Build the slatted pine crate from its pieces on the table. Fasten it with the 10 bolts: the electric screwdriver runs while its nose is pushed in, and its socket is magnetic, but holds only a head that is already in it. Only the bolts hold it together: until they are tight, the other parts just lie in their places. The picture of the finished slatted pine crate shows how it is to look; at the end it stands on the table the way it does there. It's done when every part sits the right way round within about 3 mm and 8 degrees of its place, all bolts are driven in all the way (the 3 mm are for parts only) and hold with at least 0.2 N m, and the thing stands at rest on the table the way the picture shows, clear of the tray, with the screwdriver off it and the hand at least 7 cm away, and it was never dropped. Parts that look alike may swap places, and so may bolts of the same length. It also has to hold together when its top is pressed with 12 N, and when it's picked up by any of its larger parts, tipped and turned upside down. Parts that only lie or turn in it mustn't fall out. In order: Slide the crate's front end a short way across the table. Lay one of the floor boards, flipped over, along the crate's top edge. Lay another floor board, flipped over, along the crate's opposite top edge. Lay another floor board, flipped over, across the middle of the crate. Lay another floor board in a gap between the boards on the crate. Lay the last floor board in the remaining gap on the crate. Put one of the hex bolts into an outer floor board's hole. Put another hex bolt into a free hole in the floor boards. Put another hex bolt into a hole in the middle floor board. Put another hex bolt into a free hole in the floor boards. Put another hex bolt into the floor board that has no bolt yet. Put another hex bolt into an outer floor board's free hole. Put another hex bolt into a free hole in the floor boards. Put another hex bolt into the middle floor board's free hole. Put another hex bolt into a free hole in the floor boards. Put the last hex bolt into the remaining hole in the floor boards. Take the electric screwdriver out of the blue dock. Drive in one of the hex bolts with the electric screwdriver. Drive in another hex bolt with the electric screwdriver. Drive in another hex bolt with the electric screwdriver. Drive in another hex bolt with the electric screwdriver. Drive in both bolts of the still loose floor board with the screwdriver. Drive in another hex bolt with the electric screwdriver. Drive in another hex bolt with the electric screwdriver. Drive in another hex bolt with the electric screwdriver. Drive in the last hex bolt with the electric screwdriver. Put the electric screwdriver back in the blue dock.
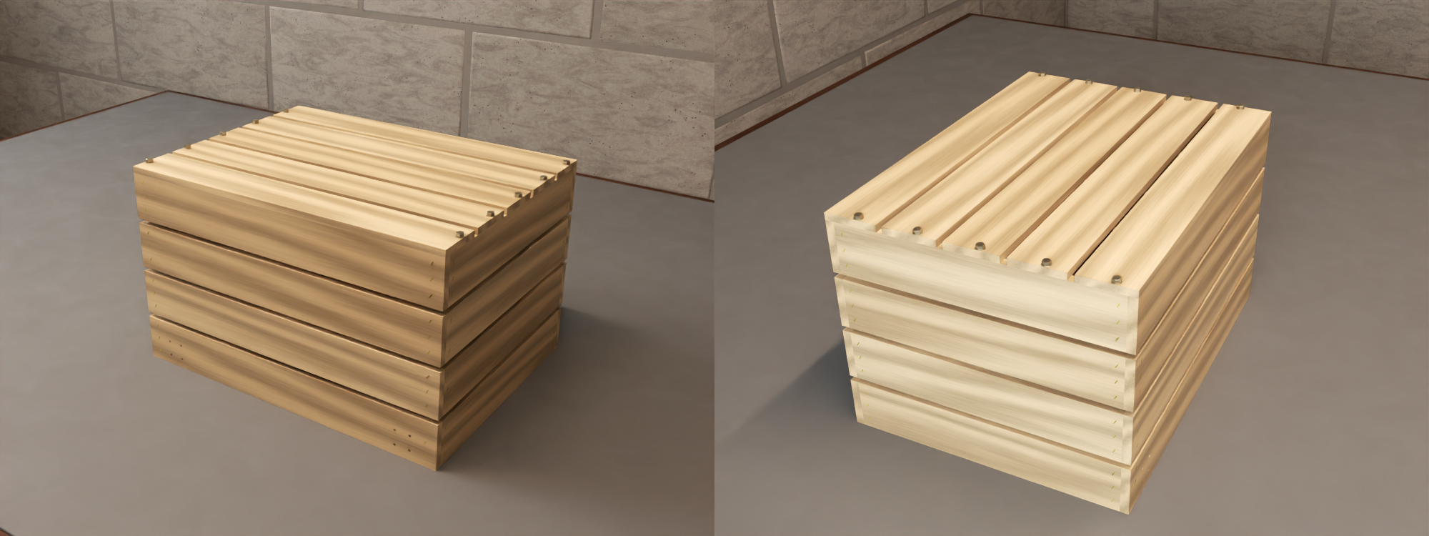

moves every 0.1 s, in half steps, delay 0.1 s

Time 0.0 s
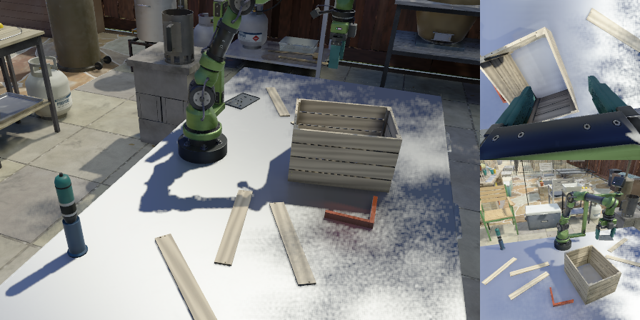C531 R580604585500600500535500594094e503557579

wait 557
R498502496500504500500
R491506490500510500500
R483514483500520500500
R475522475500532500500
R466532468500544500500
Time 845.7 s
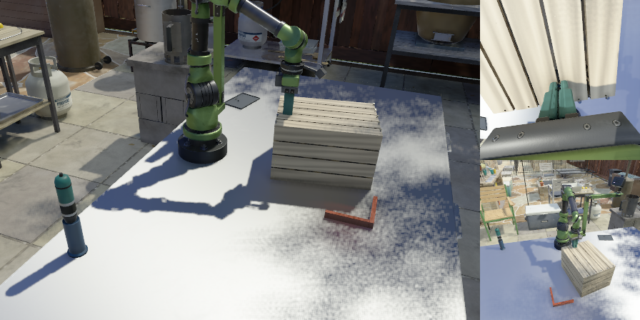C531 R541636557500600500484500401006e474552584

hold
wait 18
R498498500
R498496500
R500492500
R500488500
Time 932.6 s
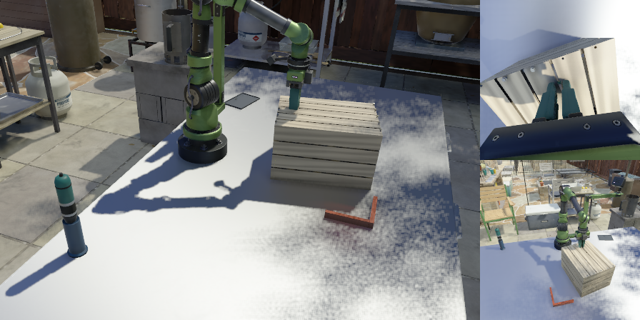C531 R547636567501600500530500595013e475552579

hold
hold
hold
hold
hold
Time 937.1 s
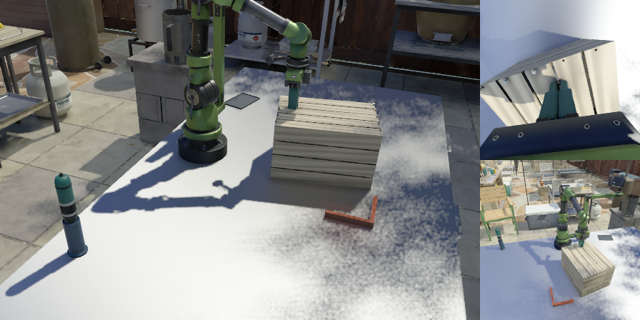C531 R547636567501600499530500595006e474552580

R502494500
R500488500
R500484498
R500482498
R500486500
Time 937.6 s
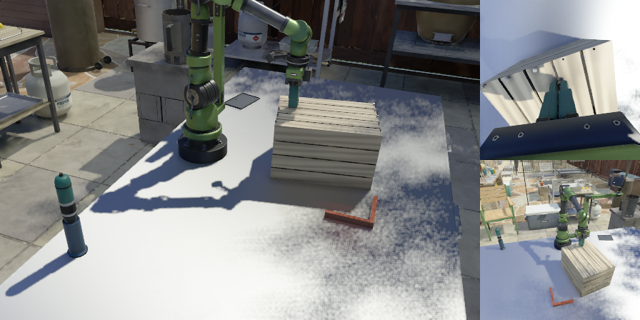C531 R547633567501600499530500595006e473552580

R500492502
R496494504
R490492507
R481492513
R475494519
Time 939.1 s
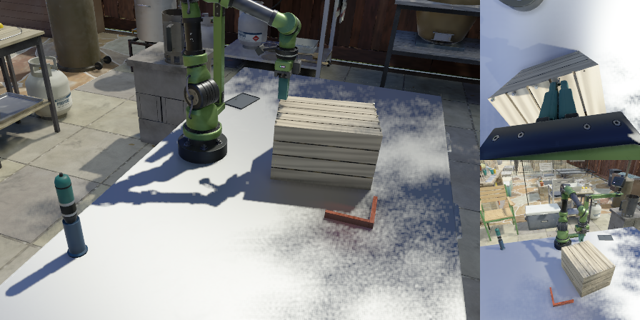C531 R539631573501600499530500595006e464553588

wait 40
R502502500
R502506502
R502506502
R500504500
R500502500
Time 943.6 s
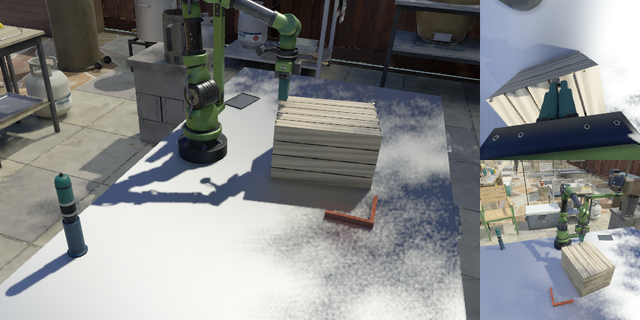C531 R539632573501600499530500595006e465553588

hold
hold
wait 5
R500504498
R500506498
hold
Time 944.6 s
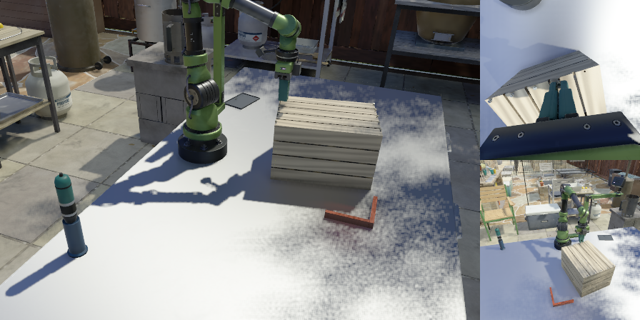C531 R539633573501600499530500595006e465553588

R500504500
R500506500
R500506500
R500508500
R500508502
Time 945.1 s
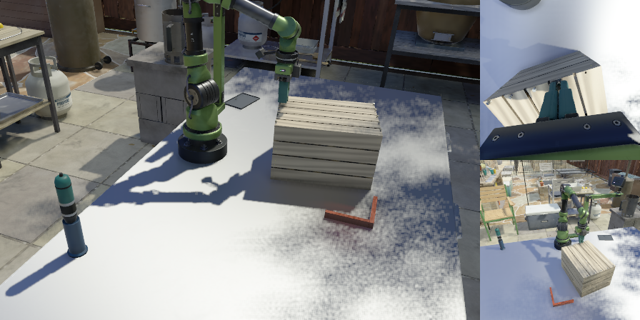C531 R539634573501600499530500595006e466553587

hold
R500502500
hold
hold
hold
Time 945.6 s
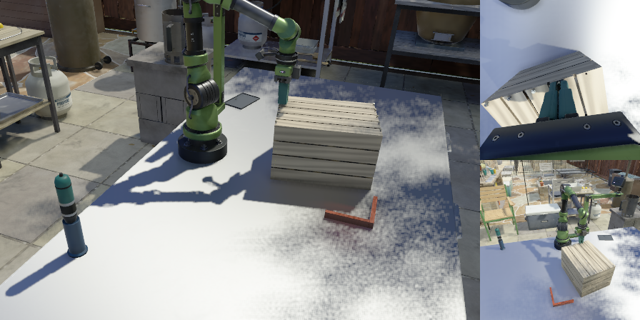C531 R539635573501600499530500595006e466553587

hold
hold
hold
hold
hold
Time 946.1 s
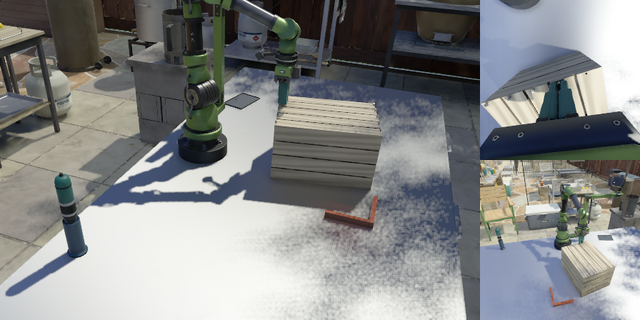C531 R539635573501600499530500595006e466553587

hold
hold
hold
hold
hold
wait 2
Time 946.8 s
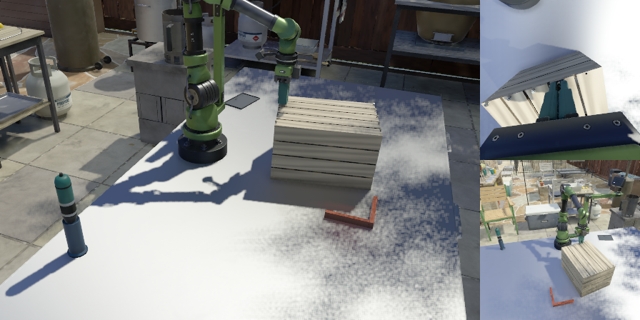C531 R539635573501600499530500595006e466553587

hold
hold
hold
hold
hold
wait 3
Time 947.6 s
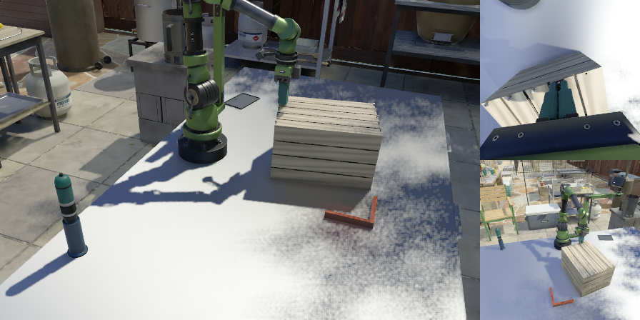C531 R539635573501600499530500595006e466553587

hold
hold
hold
hold
hold
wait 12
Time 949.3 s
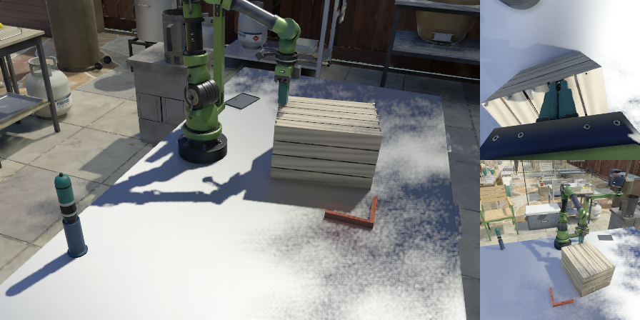C531 R539635573501600499530500595006e466553587

hold
hold
hold
hold
hold
hold
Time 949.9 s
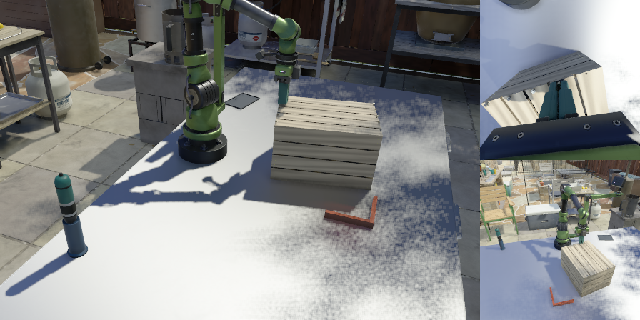C531 R539635573501600499530500595006e466553587

hold
hold
hold
hold
hold
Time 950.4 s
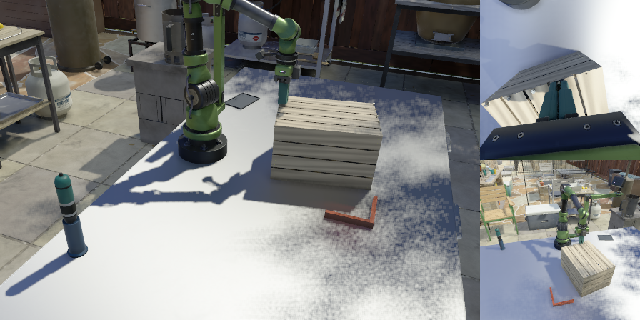C531 R539635573501600499530500595006e466553587

hold
hold
hold
hold
hold
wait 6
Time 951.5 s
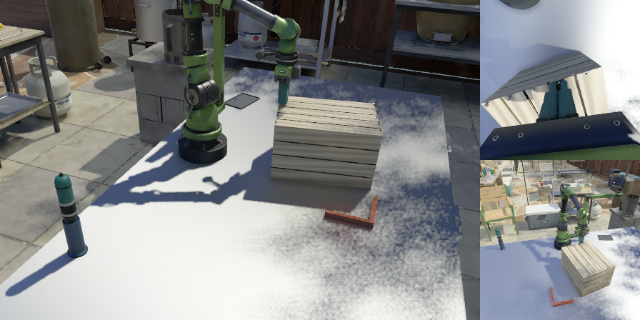C531 R539635573501600499530500595006e466553587

hold
hold
hold
hold
hold
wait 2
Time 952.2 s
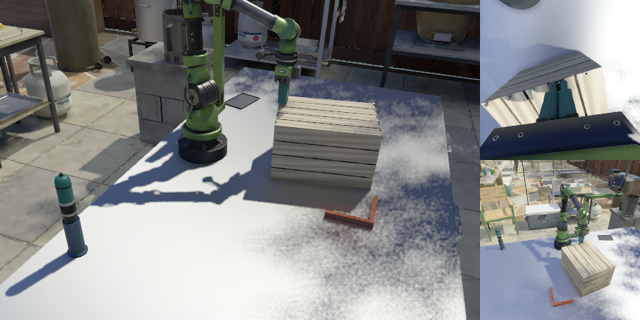C531 R539635573501600499530500595006e466553587

hold
hold
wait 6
R500500500500500500514
R500500500500500500507
hold
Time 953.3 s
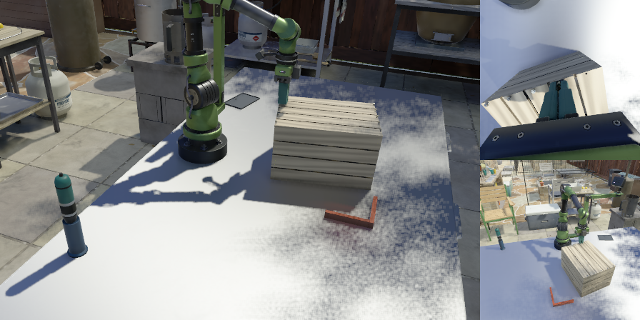C531 R539635573501600499530500595006e466553587

hold
hold
R500496500
R500492500
R500490500
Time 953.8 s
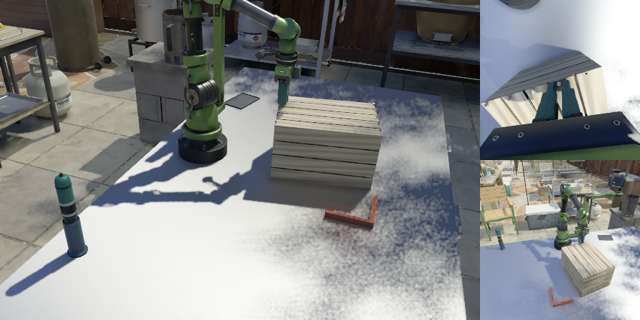C531 R539634573501600499530500595013e466553587

R498488500
R500480500
R500474500
R502478504500498500500
R507484510500496500500
